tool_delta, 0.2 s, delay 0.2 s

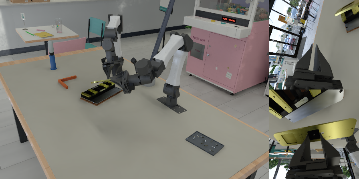R -124 591 1311, 19 88 -42, 80 10 59, 33. L -95 503 1097, -96 28 8, 29 91 29, 11. Camera 723, 1 45 89, 100 -3 0

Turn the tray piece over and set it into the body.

R523492535488539478490 L416500484493471483501
